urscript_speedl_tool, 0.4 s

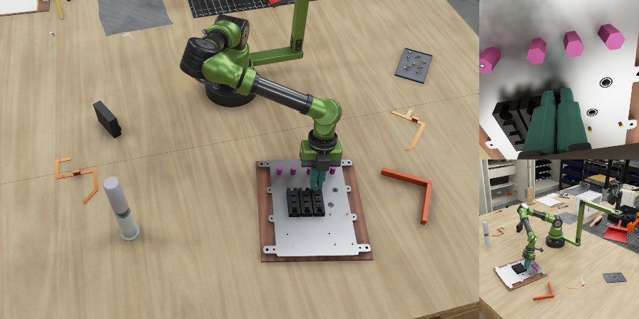R 202 983 676, 0 98 -22, 100 0 2, 7. Camera 1033, 0 79 61, 100 0 0

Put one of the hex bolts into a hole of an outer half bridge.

speedl(in_tool([0.001, 0.000, 0.005, 0.00, 0.00, 0.00]), a=5)
rq_move(255)
